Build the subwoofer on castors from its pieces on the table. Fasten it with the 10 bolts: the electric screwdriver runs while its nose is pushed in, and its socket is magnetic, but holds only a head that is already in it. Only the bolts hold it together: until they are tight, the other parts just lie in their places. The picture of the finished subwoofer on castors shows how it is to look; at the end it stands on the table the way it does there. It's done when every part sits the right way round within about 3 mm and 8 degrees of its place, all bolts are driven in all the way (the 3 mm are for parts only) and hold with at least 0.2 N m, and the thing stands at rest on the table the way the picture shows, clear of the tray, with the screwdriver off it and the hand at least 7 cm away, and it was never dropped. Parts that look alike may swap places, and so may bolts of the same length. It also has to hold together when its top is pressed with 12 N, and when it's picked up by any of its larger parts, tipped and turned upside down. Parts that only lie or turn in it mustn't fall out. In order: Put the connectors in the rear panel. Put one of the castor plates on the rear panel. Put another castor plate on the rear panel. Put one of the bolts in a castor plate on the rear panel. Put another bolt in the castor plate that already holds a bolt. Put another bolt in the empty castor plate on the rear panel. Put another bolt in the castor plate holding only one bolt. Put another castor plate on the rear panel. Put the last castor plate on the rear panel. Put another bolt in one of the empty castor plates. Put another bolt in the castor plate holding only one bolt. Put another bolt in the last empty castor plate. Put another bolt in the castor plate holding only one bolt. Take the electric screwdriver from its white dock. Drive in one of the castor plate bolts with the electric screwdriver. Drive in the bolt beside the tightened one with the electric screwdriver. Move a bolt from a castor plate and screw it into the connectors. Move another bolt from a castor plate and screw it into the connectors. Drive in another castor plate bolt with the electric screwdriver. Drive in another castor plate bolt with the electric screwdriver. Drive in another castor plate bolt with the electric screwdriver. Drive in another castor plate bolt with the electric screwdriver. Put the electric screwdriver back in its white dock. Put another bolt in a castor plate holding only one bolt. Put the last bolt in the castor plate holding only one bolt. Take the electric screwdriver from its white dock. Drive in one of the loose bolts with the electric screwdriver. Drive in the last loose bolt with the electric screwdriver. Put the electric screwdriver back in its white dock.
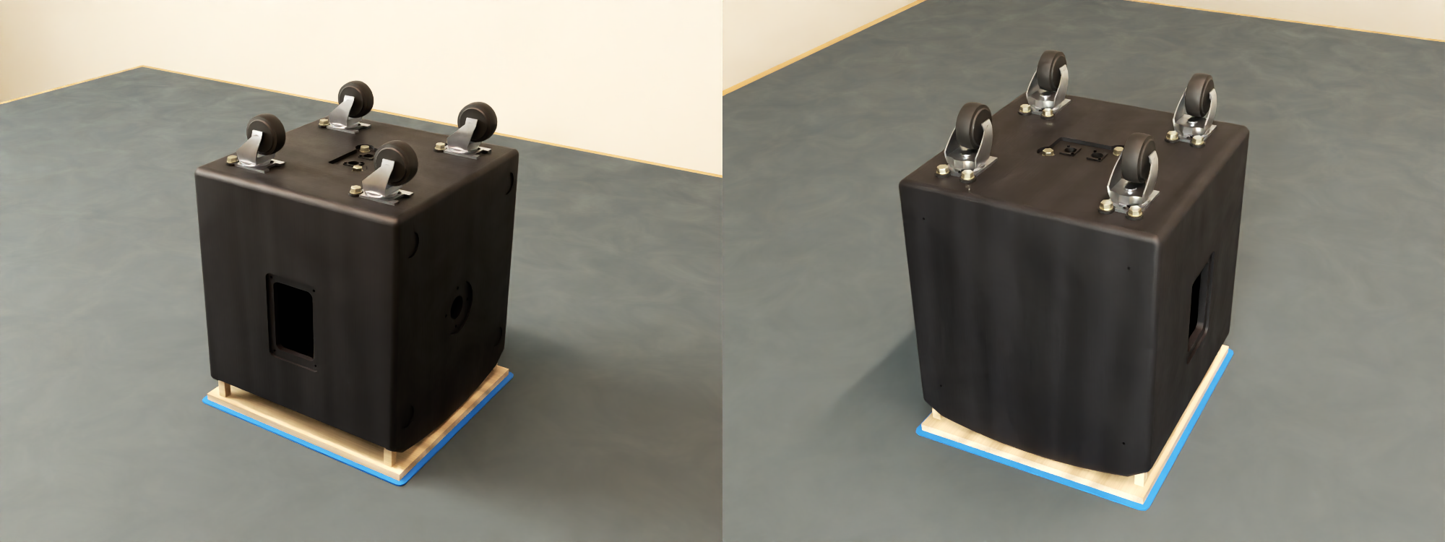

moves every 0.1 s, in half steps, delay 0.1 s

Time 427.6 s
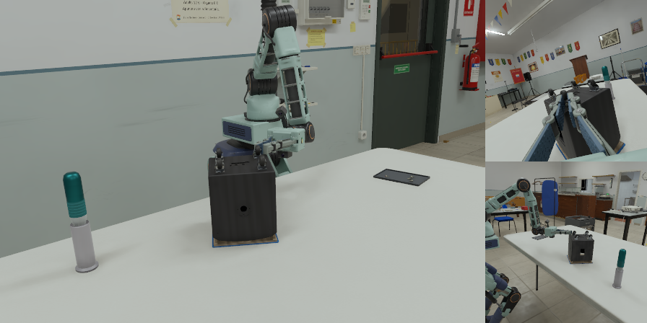C517 R512564506454492411411500546010e533485588

hold
hold
hold
hold
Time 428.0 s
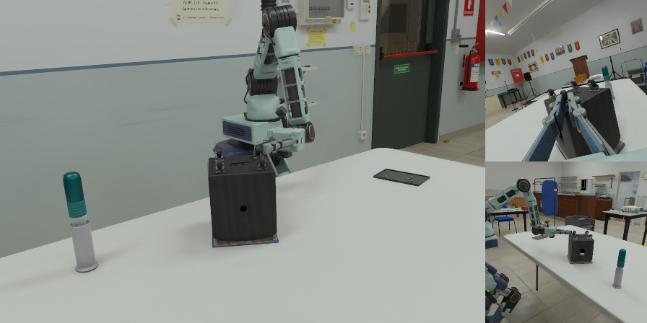C517 R512564506454492411411500546010e533485588

hold
hold
hold
hold
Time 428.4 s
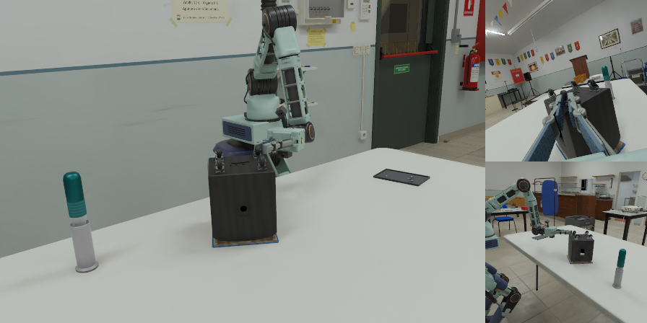C517 R512564506454492411411500546010e533485588

hold
hold
hold
hold
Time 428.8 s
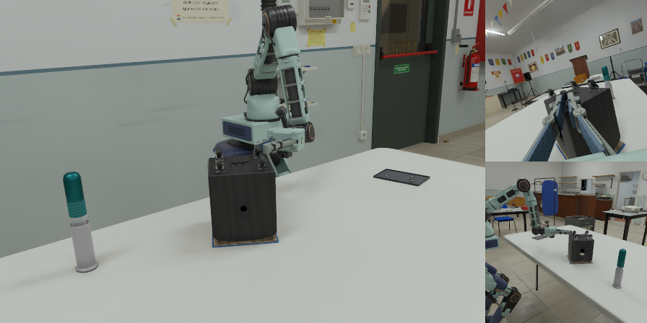C517 R512564506454492411411500546010e533485588

hold
hold
hold
hold
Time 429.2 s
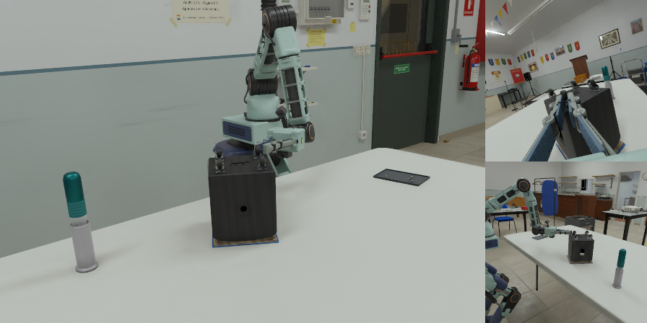C517 R512564506454492411411500546010e533485588

hold
hold
hold
hold
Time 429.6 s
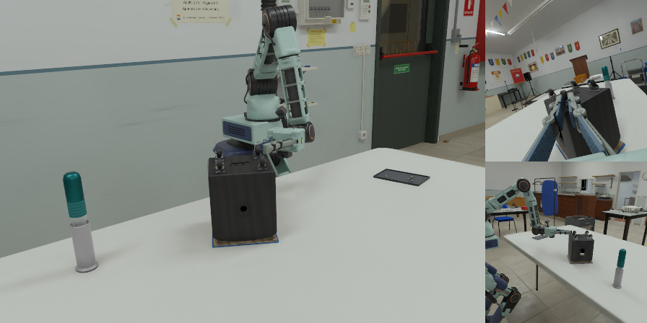C517 R512564506454492411411500546010e533485588

hold
hold
hold
hold
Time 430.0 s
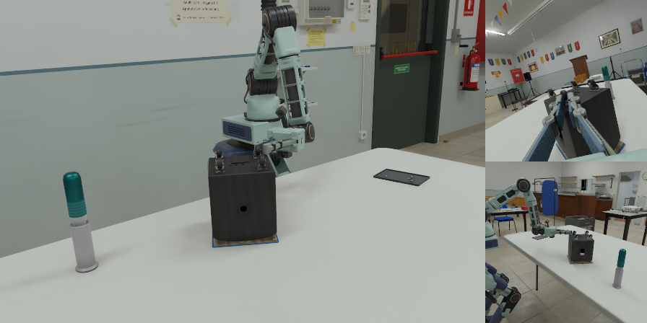C517 R512564506454492411411500546010e533485588

hold
hold
hold
hold
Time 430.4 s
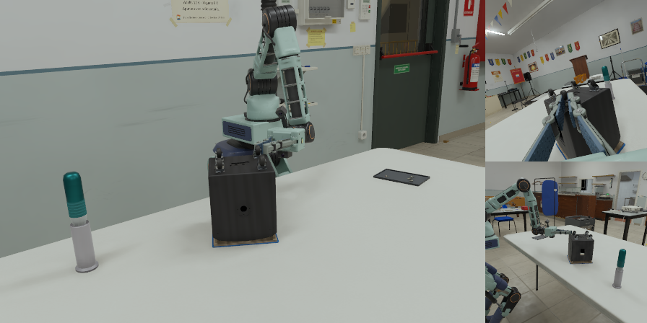C517 R512564506454492411411500546010e533485588

hold
hold
hold
hold
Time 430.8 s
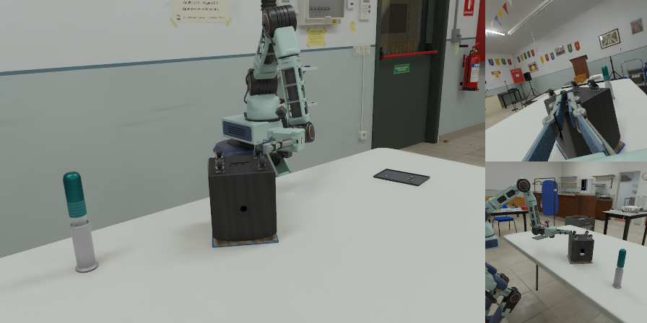C517 R512564506454492411411500546010e533485588

hold
hold
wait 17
R502492504
R507478510
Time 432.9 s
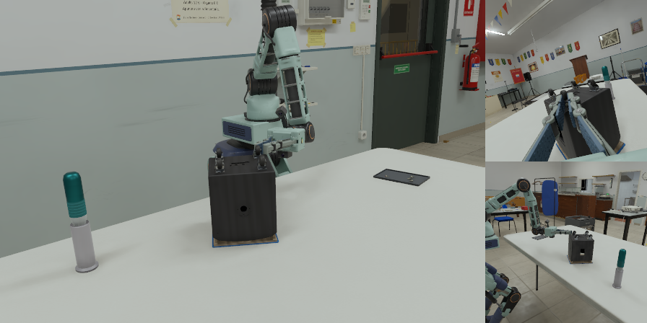C517 R512564506454492411411500546010e533485588

R517464521500502498500
R530460537504506494500
R543462552505510488500
R554470567507512484500
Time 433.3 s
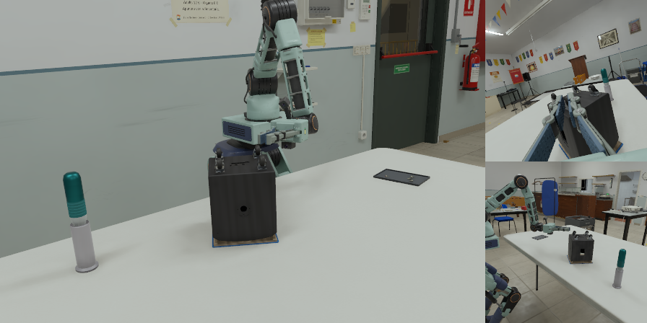C517 R516557510453495412412501547010e534478594

R562478575509516482505
R566482577511518479500e519462549
R572488570511518477500
R575496564511520477500
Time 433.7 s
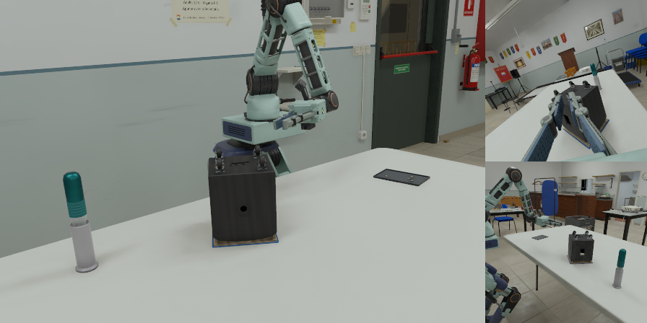C517 R531552528443510418419511558015e539466608

R581506554513522475497
R580514546513522475500
R580518542513522475500e524510495
R580522538513520475500
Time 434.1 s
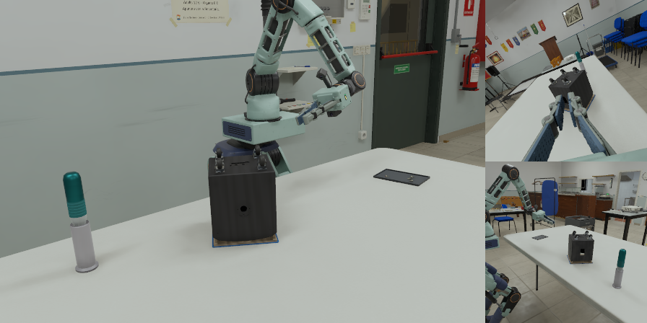C517 R545553539435525428430518569011e544465611

R576524534513520473500
R578526530513522473500
R575528526515522473500
R577532524515520473500
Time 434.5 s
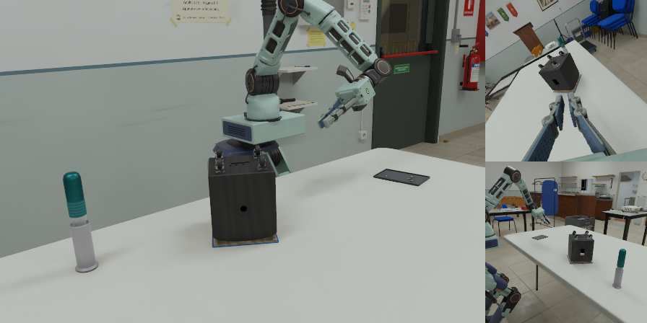C517 R562558547432544442446522581012e549469608

R577532524513520473500
R577532522513520473500e523534475
R575534522513520473500
R575536520513520473500
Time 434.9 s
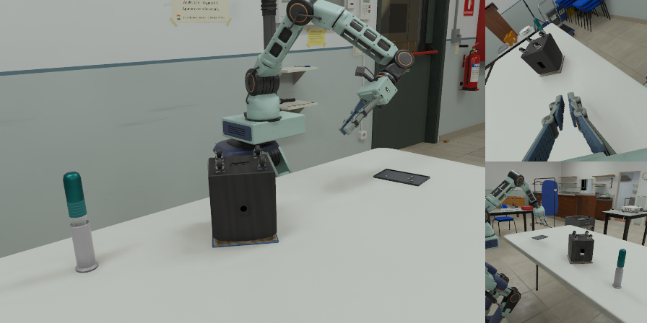C517 R582566554435565460466522592012e556477602

R577538520513520473500
R579540522513520473500
R579540522513518475500
R581540522511518475500
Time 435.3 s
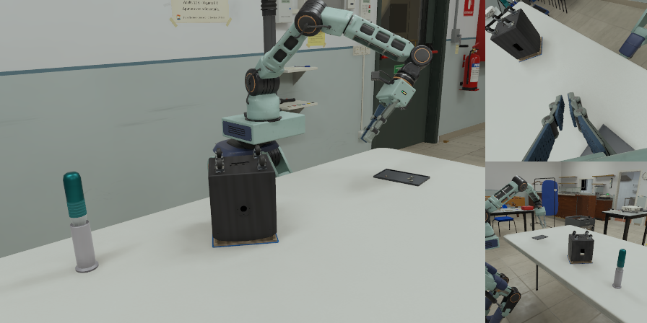C517 R599574559444580477485517597012e562486598

R583542520511518475500
R583544520511518477500
R581546520509516480500
R575548520507512482500
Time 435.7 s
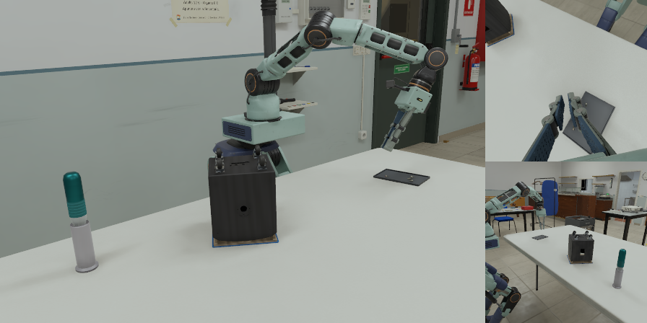C517 R615582563455589490499511599012e568494596

R565548517507510484500
R549548512505508488500
R530544506
R514536503
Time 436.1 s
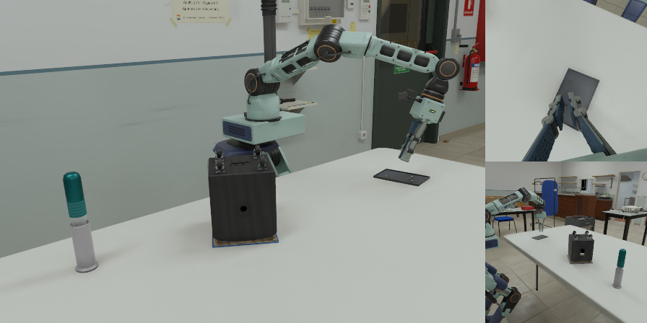C517 R630594567465594499509505599012e576506596

R504524502500500498500
hold
R500502500
hold
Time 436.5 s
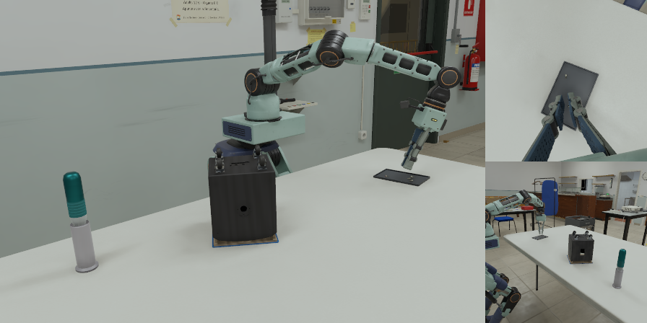C517 R631599568465594499509505599012e576508595

hold
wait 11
R500502500
R504506500
R506508500
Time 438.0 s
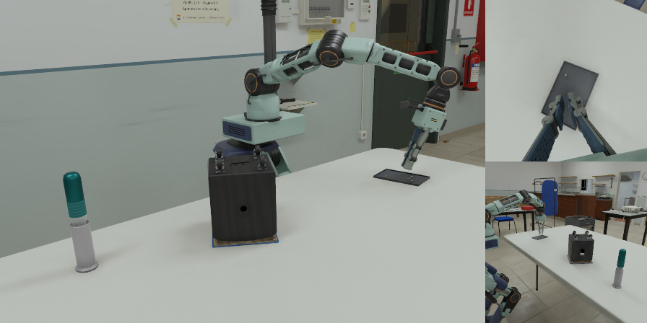C517 R631599568465594499509505599012e576508595

R504510500
R504510498500502500500
R504510500
R506508500
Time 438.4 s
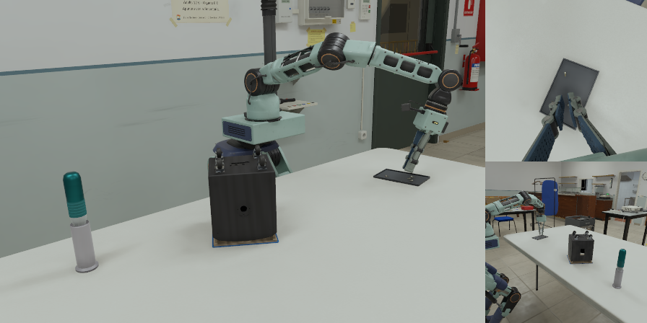C517 R632601567465594499510505599012e577510595

R506508500
R504510500
R504510502
R504510500498502500500
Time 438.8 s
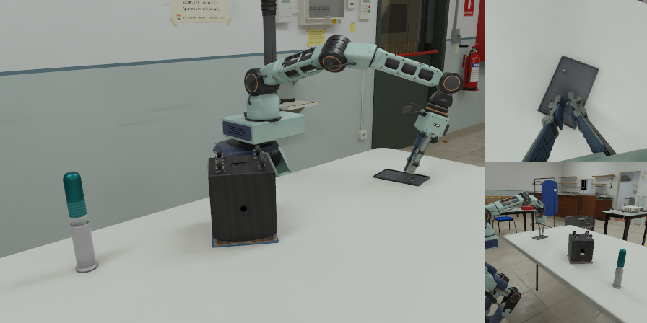C517 R633603567465594499510505599012e579512596

R502510500
R500508500
R500506498
R500504498
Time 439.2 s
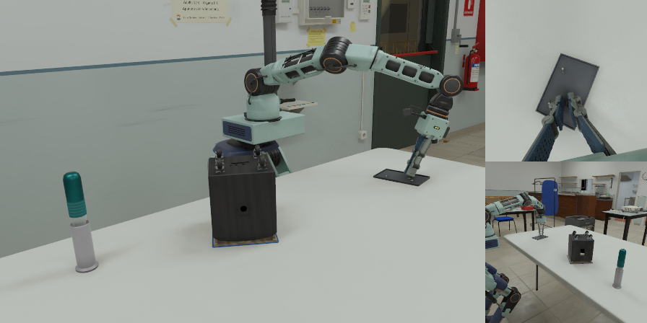C517 R633605568465594499511505599012e579513596

R500504500
R500504502
R500504500
R500504500
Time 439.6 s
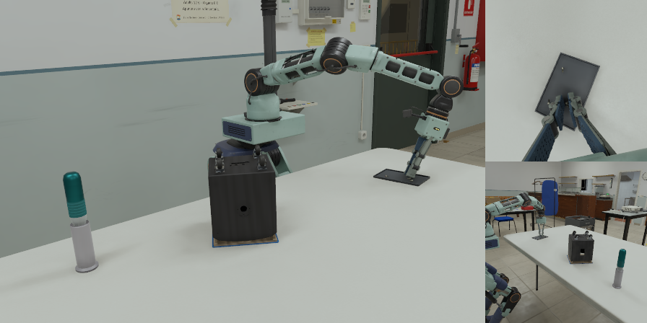C517 R634606568465594499511505599012e579513596

R500504500
R500500500
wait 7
R500500500500500500488
R500502500
hold
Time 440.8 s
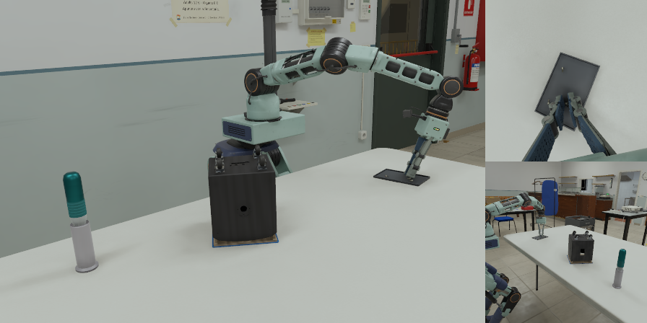C517 R634606568465594499511505599007e579513596

hold
hold
hold
hold
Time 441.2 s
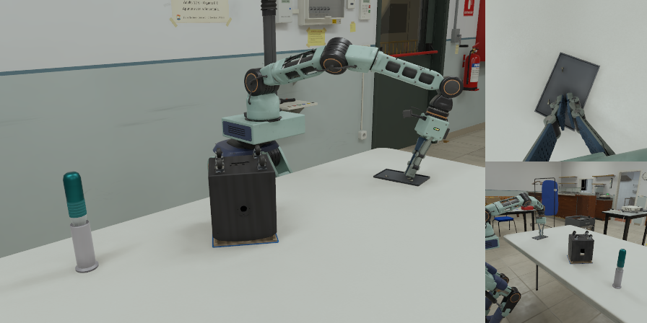C517 R634606568465594499511505599006e579513596

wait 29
R498492498
R496476496
R483462489492498500500
R465456480484496501500
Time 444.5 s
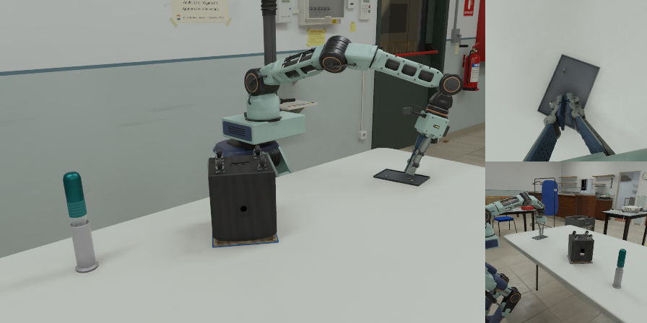C517 R632601566465594496510508599006e577509596

R446458471476496501500
R434460465472496501500
R430460464468492504500
R434462467468492504500
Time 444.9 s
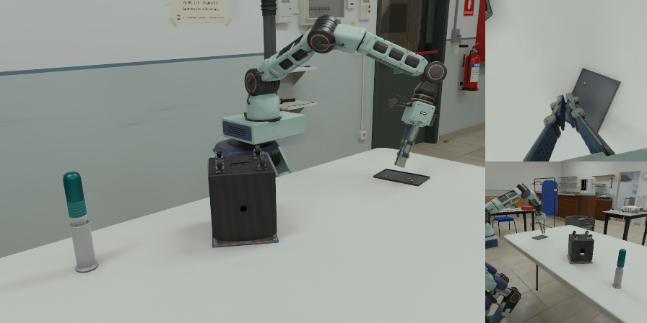C517 R620594560465591478507526596006e569496596

R438466469468492506500
R438466467468490508500
R438468467468488508500
R440468469468486510500
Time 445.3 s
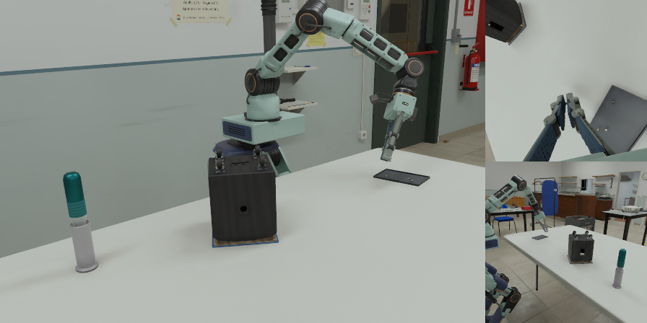C517 R605585551465580451497551586006e559479603

R440468469469486512500
R440468469471486512500
R440468469473484513500
R440466469473482515500
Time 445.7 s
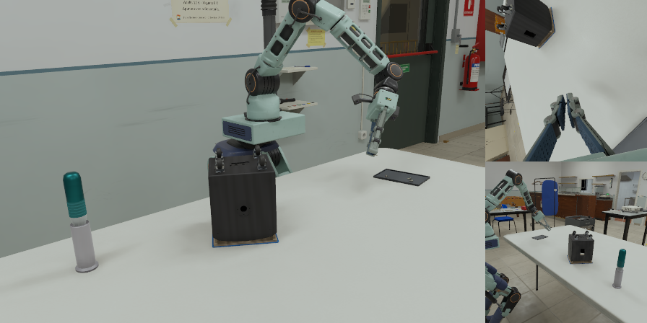C517 R592578544466564431482568571006e555471610

R442468469475482517500
R440470467477482519500
R438470465479482521500
R436470465481480521500e476486503
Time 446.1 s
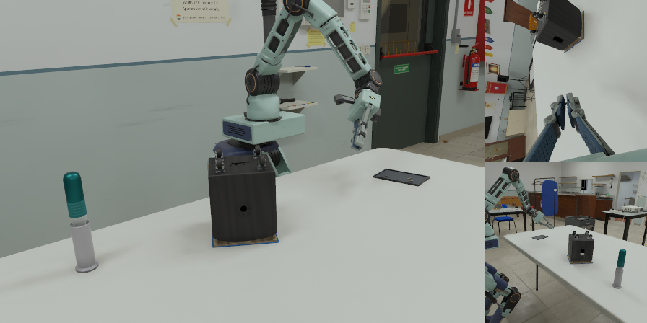C517 R580572537469548418465575556006e553467613

R434470465483480523500
R432470465487480525500
R432470465491480526500
R430472464493480526500
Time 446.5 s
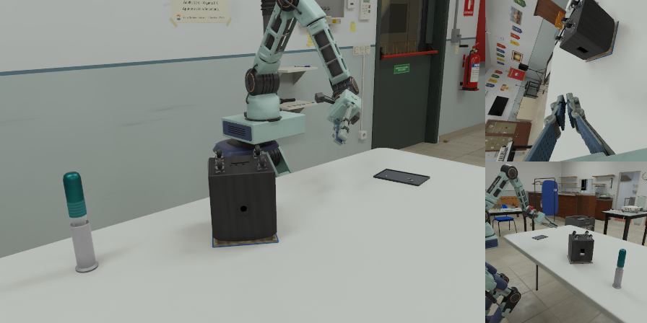C517 R564564528477532408442571539006e545463615

R428472464497480528500
R428474466501482528500
R426470466503484528500
R424470464505484528500
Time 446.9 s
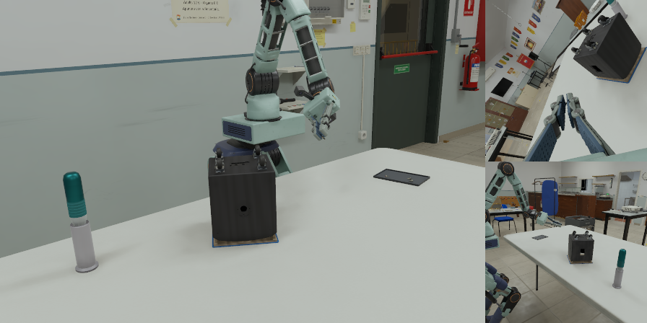C517 R548558520484528405423557529006e537459618

R424472466509484528500
R420474470513486527500
R416476472515488525500
R415478474517490525500
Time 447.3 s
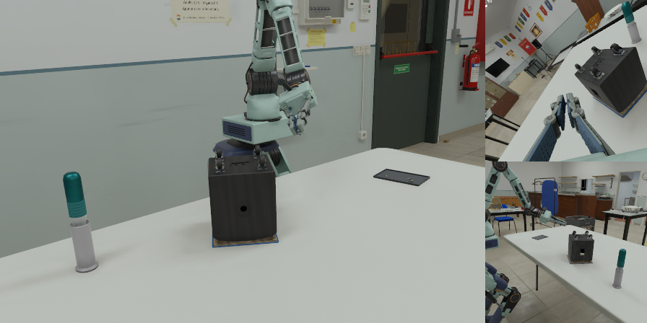C517 R531552512489534406410537524006e528454625

R415486478519492523500
R411494485521494521500
R407500489521494521500
R406508493521494519500
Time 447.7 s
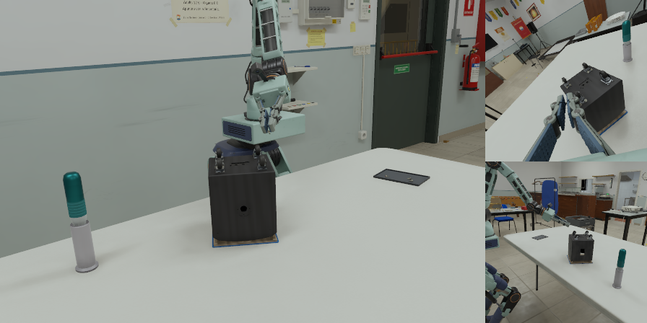C517 R512550509487545412404518523006e522452629

R408512495521496517500
R413514492519498513500
R427514490514500509500
R441512489510500507500
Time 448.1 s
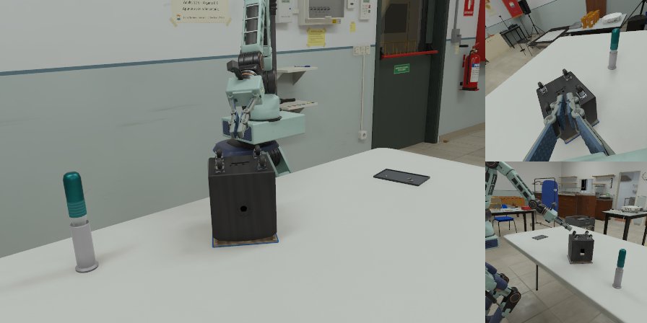C517 R495553507484555418403506522006e519453628

R461512484506500506500
R479516481
R493512484
hold
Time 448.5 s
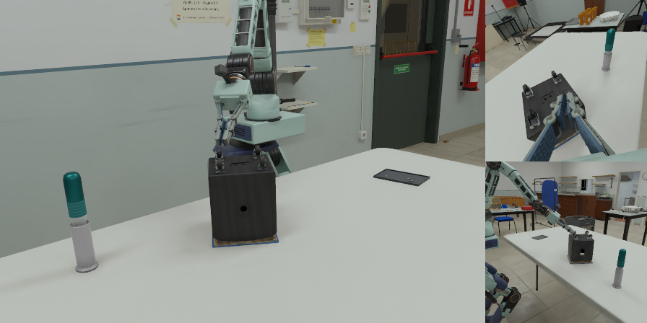C517 R487556503483558420403502522006e515455623

hold
hold
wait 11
R500504500488500503500
R500506500476500505500e485510487
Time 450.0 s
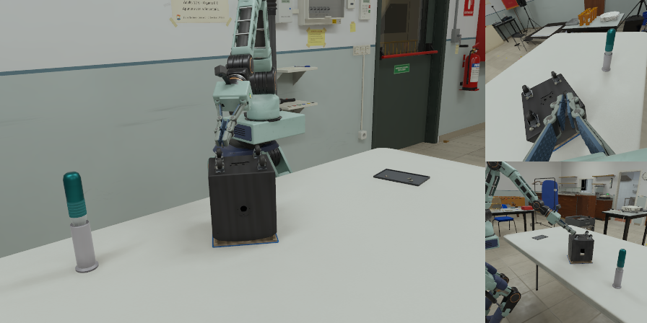C517 R487556503483558420403502522006e515455623

R500508502470500508500
R500510502470500508500
R502510500470500508500
R500510500470500508500
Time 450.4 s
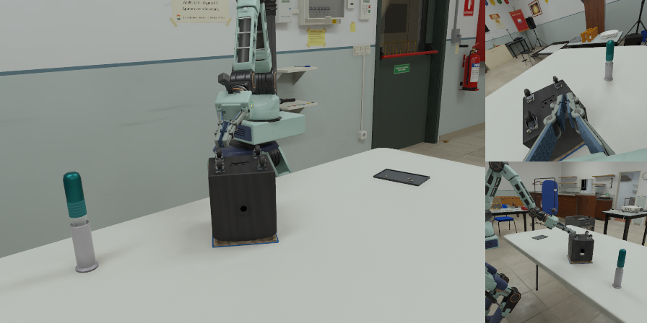C517 R487557503480540410402501522006e513458618

R500510502472500507500
R500510502474500505500
R500510500474500505500
R500512500472500507500
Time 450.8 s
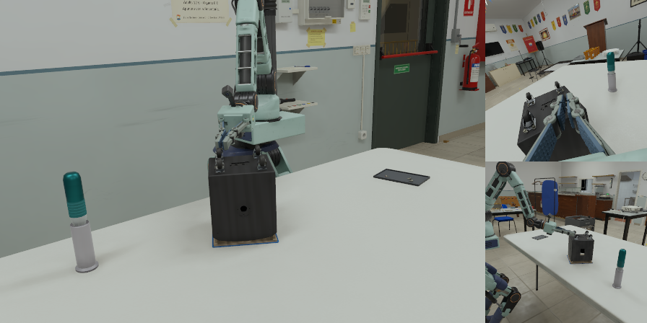C517 R487559504479520404402501522006e511465607

R500512500472498507500
R500510500474498505500
R500508502476500505500
R500508502484502505500
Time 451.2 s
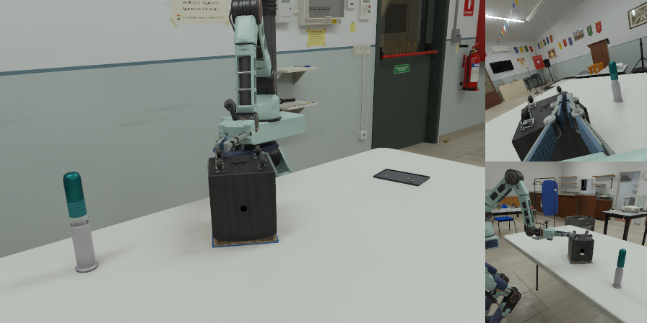C517 R487561504479498402402501521006e508479593

R502508500
R502506500
hold
R500504500
